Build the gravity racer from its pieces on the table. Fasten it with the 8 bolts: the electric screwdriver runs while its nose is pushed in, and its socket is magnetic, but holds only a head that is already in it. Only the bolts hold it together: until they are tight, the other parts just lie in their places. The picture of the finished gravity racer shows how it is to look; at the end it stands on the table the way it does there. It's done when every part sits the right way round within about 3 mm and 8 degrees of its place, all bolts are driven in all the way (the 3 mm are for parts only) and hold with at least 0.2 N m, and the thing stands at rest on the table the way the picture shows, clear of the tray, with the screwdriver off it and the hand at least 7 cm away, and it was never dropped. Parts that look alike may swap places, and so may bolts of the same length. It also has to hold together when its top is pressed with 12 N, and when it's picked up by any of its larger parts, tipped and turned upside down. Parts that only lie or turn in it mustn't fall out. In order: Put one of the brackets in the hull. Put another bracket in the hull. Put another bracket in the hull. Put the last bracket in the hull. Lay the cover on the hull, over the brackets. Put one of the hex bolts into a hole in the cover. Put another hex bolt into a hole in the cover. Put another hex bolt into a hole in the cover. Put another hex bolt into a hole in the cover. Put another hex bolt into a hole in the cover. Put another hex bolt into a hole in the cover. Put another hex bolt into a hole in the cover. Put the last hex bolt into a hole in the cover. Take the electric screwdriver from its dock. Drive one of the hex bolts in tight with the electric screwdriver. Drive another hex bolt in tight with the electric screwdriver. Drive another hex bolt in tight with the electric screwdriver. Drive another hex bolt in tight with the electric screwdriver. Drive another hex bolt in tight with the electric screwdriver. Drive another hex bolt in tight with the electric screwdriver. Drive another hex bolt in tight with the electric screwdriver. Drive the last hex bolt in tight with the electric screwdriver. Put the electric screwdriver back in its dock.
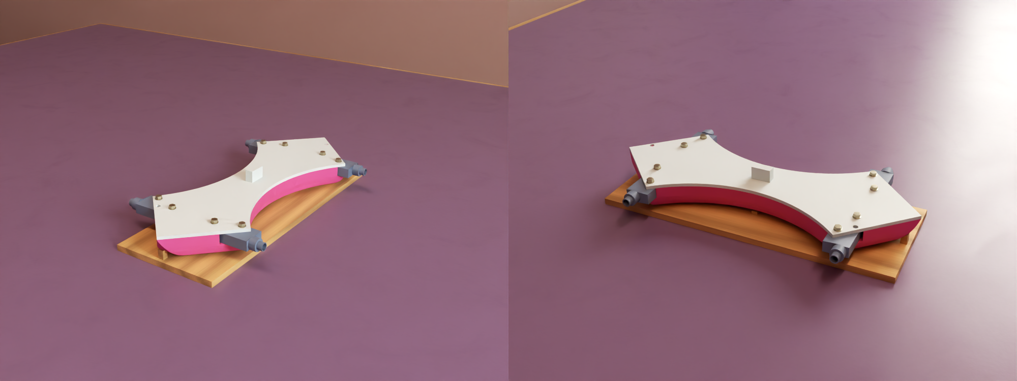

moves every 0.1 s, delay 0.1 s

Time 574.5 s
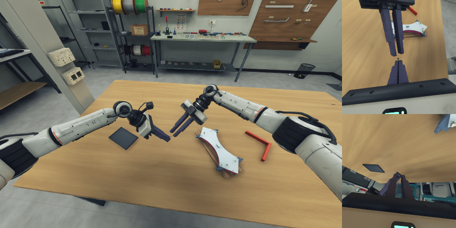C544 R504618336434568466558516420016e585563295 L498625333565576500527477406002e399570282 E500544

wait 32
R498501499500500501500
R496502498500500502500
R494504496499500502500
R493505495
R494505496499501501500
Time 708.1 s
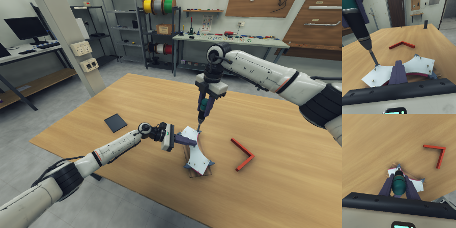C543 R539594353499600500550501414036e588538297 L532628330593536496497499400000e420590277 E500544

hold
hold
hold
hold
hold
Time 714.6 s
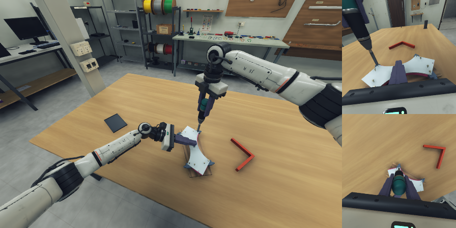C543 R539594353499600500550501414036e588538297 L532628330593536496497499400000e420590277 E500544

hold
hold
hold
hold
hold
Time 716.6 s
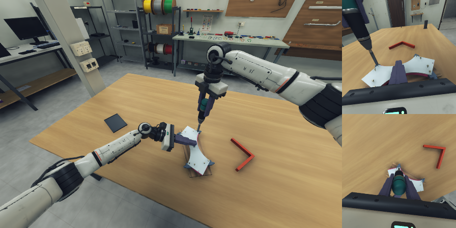C543 R539594353499600500550501414036e588538297 L532628330593536496497499400000e420590277 E500544

hold
hold
hold
hold
hold
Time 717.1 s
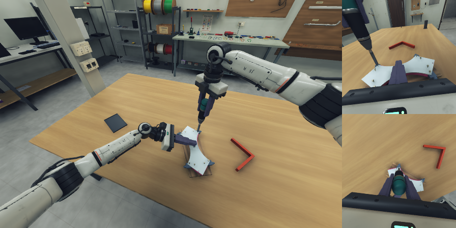C543 R539594353499600500550501414036e588538297 L532628330593536496497499400000e420590277 E500544

hold
hold
hold
hold
hold
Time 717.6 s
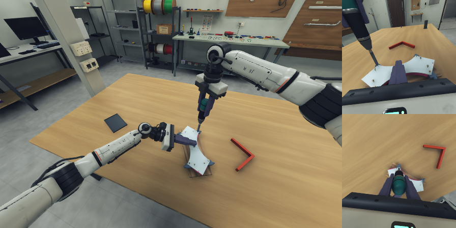C543 R539594353499600500550501414036e588538297 L532628330593536496497499400000e420590277 E500544

hold
hold
hold
hold
hold
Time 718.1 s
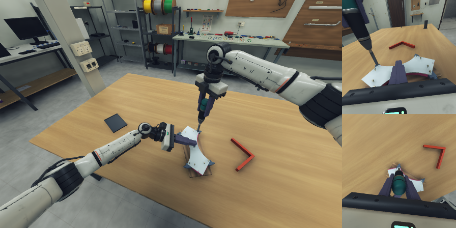C543 R539594353499600500550501414036e588538297 L532628330593536496497499400000e420590277 E500544

hold
hold
hold
hold
hold
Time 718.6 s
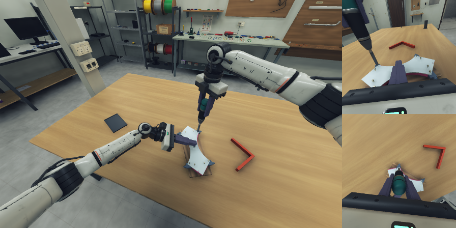C543 R539594353499600500550501414036e588538297 L532628330593536496497499400000e420590277 E500544

hold
hold
hold
hold
hold
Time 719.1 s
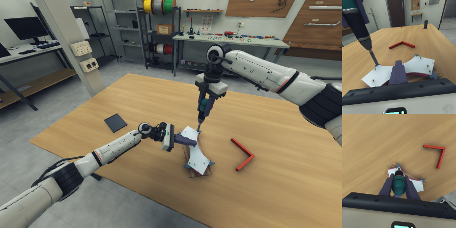C543 R539594353499600500550501414036e588538297 L532628330593536496497499400000e420590277 E500544

hold
hold
hold
hold
hold
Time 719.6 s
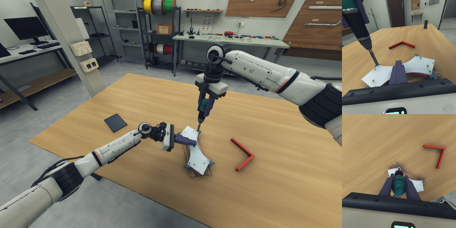C543 R539594353499600500550501414036e588538297 L532628330593536496497499400000e420590277 E500544

hold
hold
L499505500
L499503500
R500500500 L499501500
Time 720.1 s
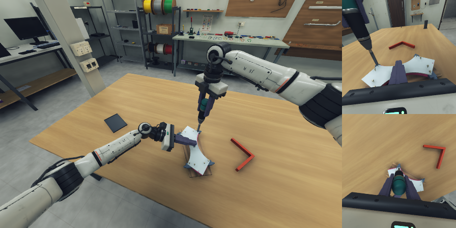C543 R539594353499600500550501414036e588538297 L532628330593536496497499400000e420590277 E500544

L499499500
L499498500
R501500500 L500498500
R502500500
hold
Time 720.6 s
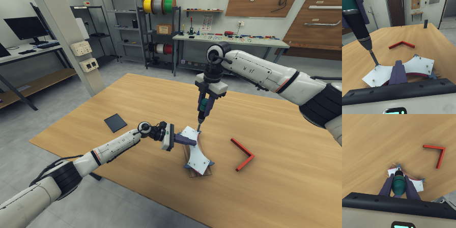C543 R539594352499600500550501414036e588538297 L531627329593537496497499400000e419589277 E500544

R502500500
hold
R502500500
hold
R502500500
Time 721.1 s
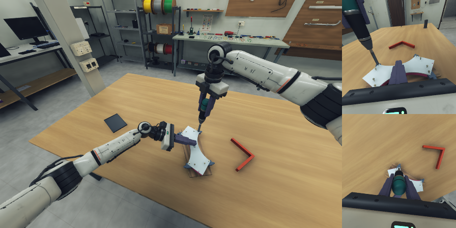C544 R540594352499600500550501414036e589538296 L531627329593537496497499400000e419589277 E500544

hold
hold
hold
hold
hold
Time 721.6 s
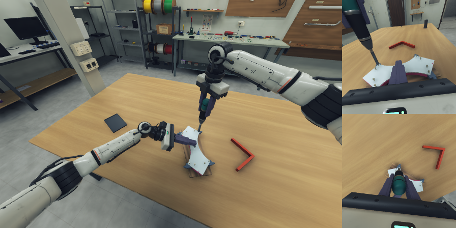C543 R540594352499600500550501414036e589538296 L531627329593537496497499400000e419589277 E500544

hold
hold
hold
hold
hold
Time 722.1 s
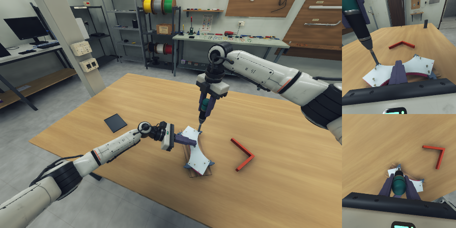C543 R540594352499600500550501414036e589538296 L531627329593537496497499400000e419589277 E500544

hold
hold
hold
hold
hold
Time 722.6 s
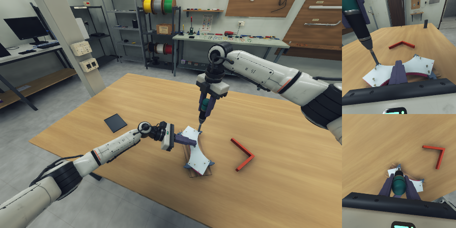C543 R540594352499600500550501414036e589538296 L531627329593537496497499400000e419589277 E500544

hold
hold
hold
hold
hold
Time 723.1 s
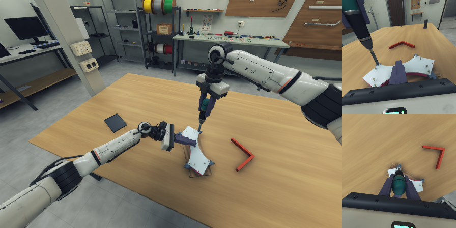C543 R540594352499600500550501414036e589538296 L531627329593537496497499400000e419589277 E500544

hold
hold
hold
hold
hold
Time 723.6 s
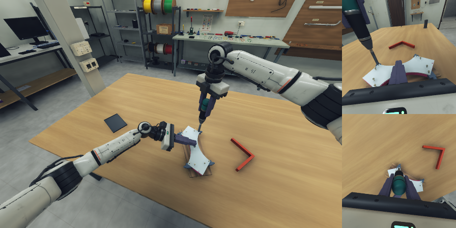C543 R540594352499600500550501414036e589538296 L531627329593537496497499400000e419589277 E500544

hold
hold
hold
hold
hold
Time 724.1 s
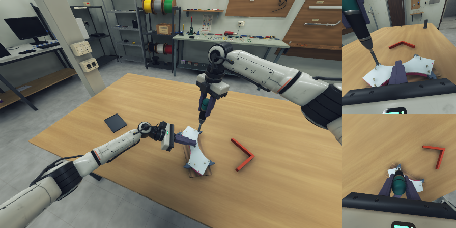C543 R540594352499600500550501414036e589538296 L531627329593537496497499400000e419589277 E500544

hold
hold
hold
hold
hold
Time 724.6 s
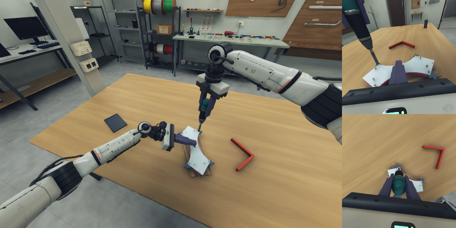C543 R540594352499600500550501414036e589538296 L531627329593537496497499400000e419589277 E500544

hold
hold
hold
hold
hold
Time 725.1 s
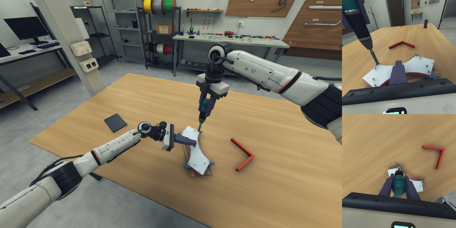C543 R540594352499600500550501414036e589538296 L531627329593537496497499400000e419589277 E500544

hold
hold
hold
hold
hold
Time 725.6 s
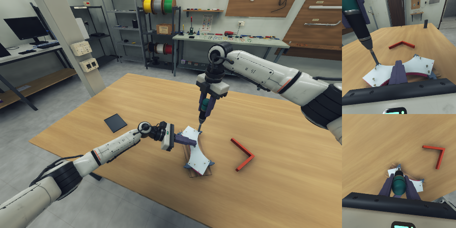C543 R540594352499600500550501414036e589538296 L531627329593537496497499400000e419589277 E500544

hold
hold
hold
hold
hold
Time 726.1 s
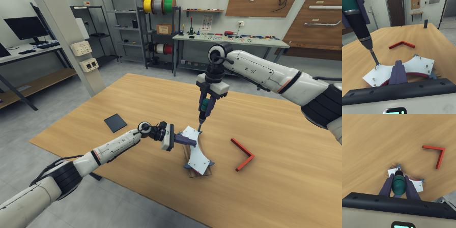C543 R540594352499600500550501414036e589538296 L531627329593537496497499400000e419589277 E500544

hold
hold
hold
hold
hold
hold
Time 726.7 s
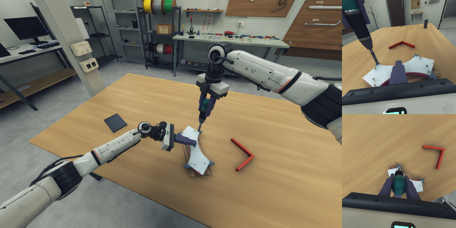C543 R540594352499600500550501414036e589538296 L531627329593537496497499400000e419589277 E500544

hold
hold
hold
hold
hold
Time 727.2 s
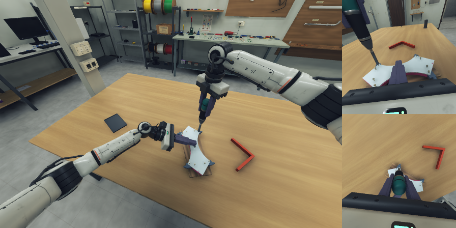C543 R540594352499600500550501414036e589538296 L531627329593537496497499400000e419589277 E500544

hold
hold
hold
hold
hold
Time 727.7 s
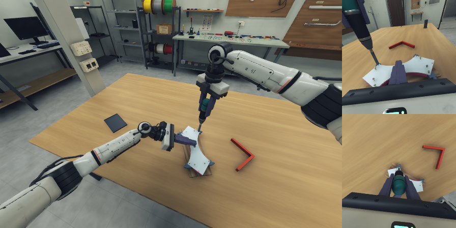C543 R540594352499600500550501414036e589538296 L531627329593537496497499400000e419589277 E500544

hold
hold
hold
hold
hold
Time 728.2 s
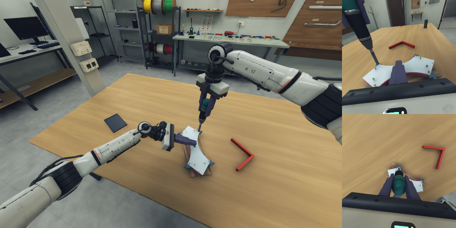C543 R540594352499600500550501414036e589538296 L531627329593537496497499400000e419589277 E500544

hold
hold
hold
hold
hold
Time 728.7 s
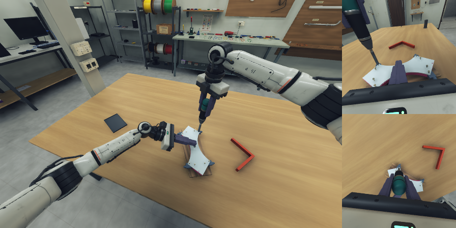C543 R540594352499600500550501414036e589538296 L531627329593537496497499400000e419589277 E500544

hold
hold
hold
hold
hold
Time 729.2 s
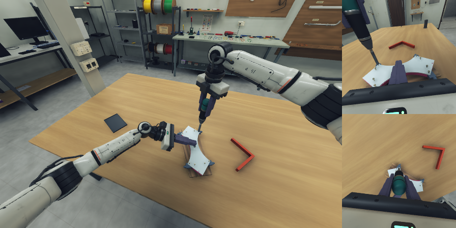C543 R540594352499600500550501414036e589538296 L531627329593537496497499400000e419589277 E500544

hold
hold
hold
hold
hold
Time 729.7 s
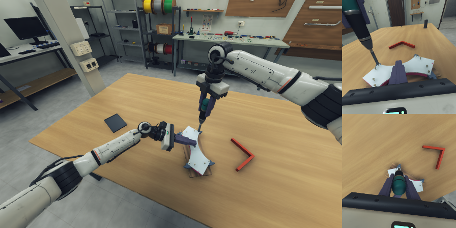C543 R540594352499600500550501414036e589538296 L531627329593537496497499400000e419589277 E500544

hold
hold
hold
hold
hold
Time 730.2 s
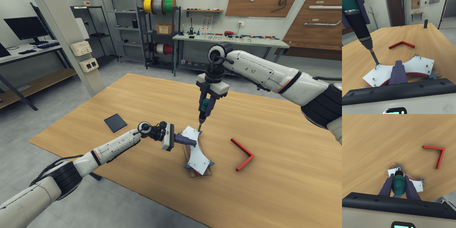C543 R540594352499600500550501414036e589538296 L531627329593537496497499400000e419589277 E500544

hold
hold
hold
hold
hold
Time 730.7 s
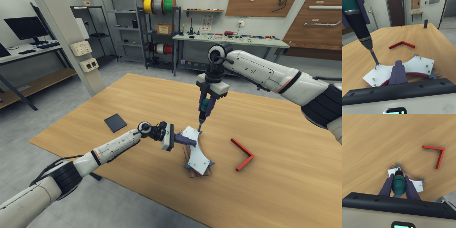C543 R540594352499600500550501414036e589538296 L531627329593537496497499400000e419589277 E500544

hold
hold
hold
hold
hold
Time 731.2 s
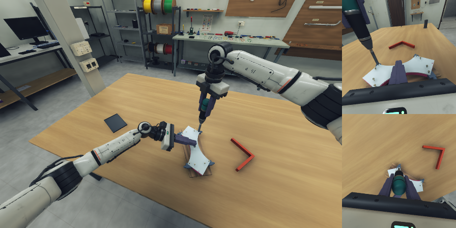C543 R540594352499600500550501414036e589538296 L531627329593537496497499400000e419589277 E500544

hold
hold
hold
hold
hold
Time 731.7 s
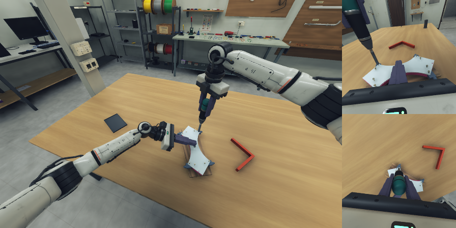C543 R540594352499600500550501414036e589538296 L531627329593537496497499400000e419589277 E500544

hold
hold
R500500499
hold
R499501499
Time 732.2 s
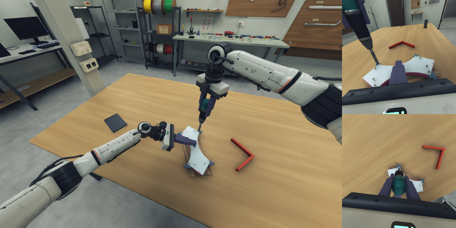C543 R540594352499600501550501414036e589538296 L531627329593537496497499400000e419589277 E500544

hold
hold
R500501499
hold
hold
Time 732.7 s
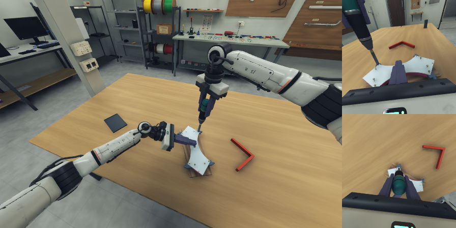C543 R540594352499600501551501414036e589538296 L531627329593537496497499400000e419589277 E500544

hold
hold
hold
hold
hold
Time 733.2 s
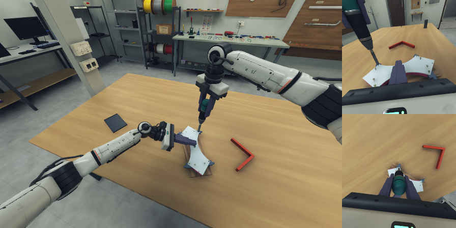C543 R540594352499600501550501414036e589538296 L531627329593537496497499400000e419589277 E500544

hold
hold
hold
hold
hold
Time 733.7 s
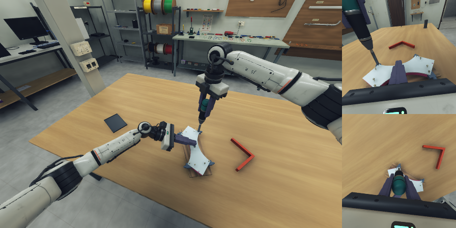C543 R540594352499600501550501414036e589538296 L531627329593537496497499400000e419589277 E500544

hold
hold
hold
hold
hold
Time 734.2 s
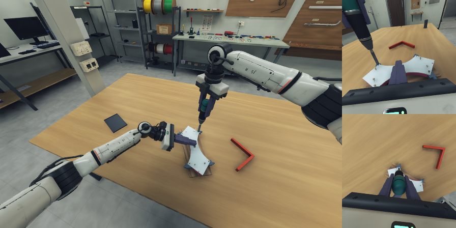C543 R540594352499600501550501414036e590538296 L531627329593537496497499400000e419589277 E500544

hold
hold
hold
hold
hold
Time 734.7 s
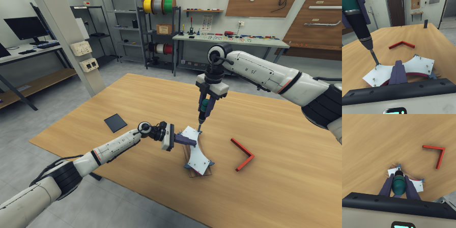C543 R540594352499600501550501414036e590538296 L531627329593537496497499400000e419589277 E500544

hold
hold
hold
hold
hold
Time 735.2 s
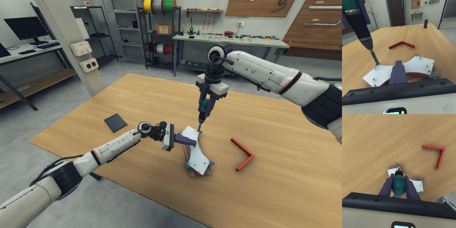C543 R540594352499600501550501414036e589538296 L531627329593537496497499400000e419589277 E500544

hold
hold
hold
hold
hold
hold
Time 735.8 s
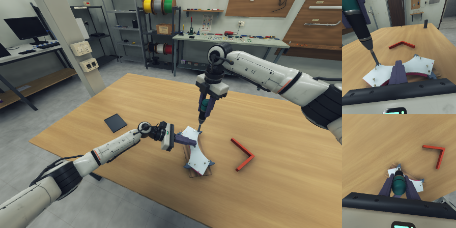C543 R540594352499600501550501414036e589538296 L531627329593537496497499400000e419589277 E500544

hold
hold
hold
hold
hold
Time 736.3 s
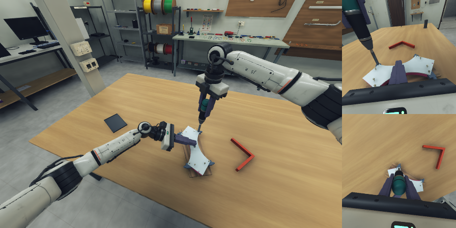C543 R540594352499600501550501414036e589538296 L531627329593537496497499400000e419589277 E500544

hold
hold
hold
hold
hold
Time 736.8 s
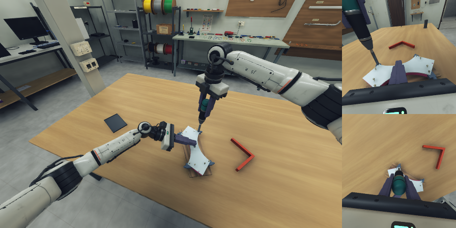C543 R540594352499600501550501414036e589538296 L531627329593537496497499400000e419589277 E500544

hold
hold
hold
hold
hold
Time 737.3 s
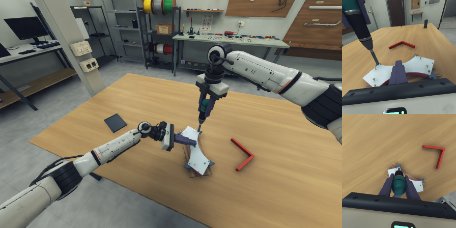C543 R540594352499600501550501414036e589538296 L531627329593537496497499400000e419589277 E500544

hold
hold
hold
hold
hold
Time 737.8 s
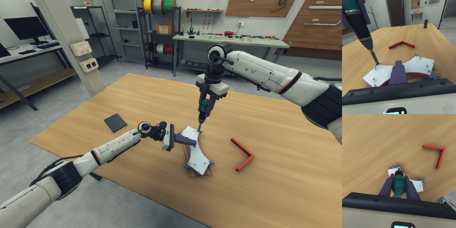C543 R540594352499600501550501414036e589538296 L531627329593537496497499400000e419589277 E500544

hold
hold
hold
hold
hold
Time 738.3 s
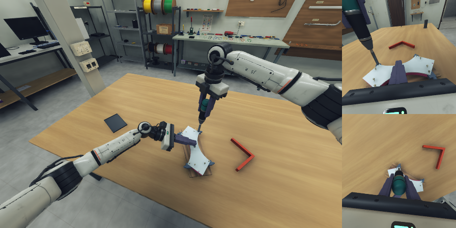C543 R540594352499600501550501414036e589538296 L531627329593537496497499400000e419589277 E500544

hold
hold
hold
hold
hold
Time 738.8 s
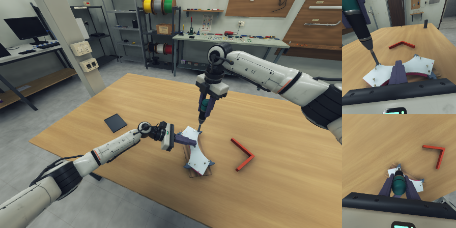C543 R540594352499600501550501414036e589538296 L531627329593537496497499400000e419589277 E500544

hold
hold
hold
hold
hold
